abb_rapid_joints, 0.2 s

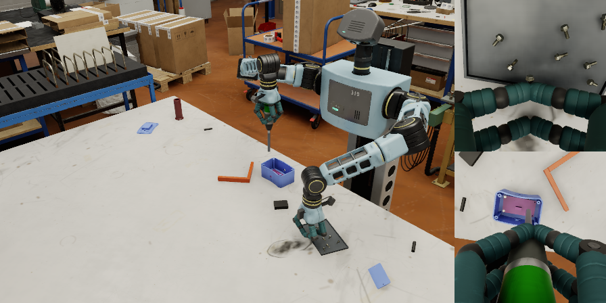R joints 102 40 -73 106 -74 110 -30, 417 -133 262, 0 0 -100, 17 -99 0, 0, tips 21 -3 125, 19 8 128, -19 9 128, -19 -13 130. L joints 102 33 -124 74 -72 65 114, 567 223 17, 2 0 -100, 19 98 0, 0, tips 19 4 108, 19 -5 108, -19 -5 109, -19 5 109. Torso joints 588. Base. Camera 1330 863 929, -50 -70 -51, -79 61 -6
T_ROB_R: MoveAbsJ [101.8,39.6,-73.3,105.9,-74.3,110.3,-29.5], vmax, fine, tool0;
T_ROB_R: g_MoveTo 0.0;
T_ROB_R: Set_thumb [21.1,-2.9,125.3];
T_ROB_R: Set_index [18.6,8.4,127.8];
T_ROB_R: Set_middle [-18.6,8.5,128.1];
T_ROB_R: Set_ring [-18.6,-13.2,129.7];
T_ROB_L: MoveAbsJ [101.9,32.5,-124.2,74.3,-72.2,65.5,114.0], vmax, fine, tool0;
T_ROB_L: g_MoveTo 0.0;
T_ROB_L: Set_thumb [18.6,4.3,108.1];
T_ROB_L: Set_index [18.6,-4.9,108.1];
T_ROB_L: Set_middle [-18.6,-5.2,108.5];
T_ROB_L: Set_ring [-18.6,5.4,108.5];
Set_torso [587.6];
Set_base [0.0,0.0,0.0];

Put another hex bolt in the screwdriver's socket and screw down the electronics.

T_ROB_R: MoveAbsJ [101.9,39.5,-73.2,105.9,-74.2,110.4,-29.5], vmax, fine, tool0;
T_ROB_R: Set_thumb [18.1,8.2,118.3];
T_ROB_R: Set_index [18.6,-19.6,107.9];
T_ROB_R: Set_middle [-18.6,-20.3,107.9];
T_ROB_R: Set_ring [-18.6,20.9,106.7];
T_ROB_L: MoveAbsJ [102.0,32.7,-124.1,74.7,-72.3,65.3,113.4], vmax, fine, tool0;
T_ROB_L: Set_thumb [18.6,-0.3,103.9];
T_ROB_L: Set_index [18.6,2.2,102.8];
T_ROB_L: Set_middle [-18.6,3.6,101.6];
T_ROB_L: Set_ring [-18.6,-3.4,101.6];
Set_base [0.0,0.2,0.0];
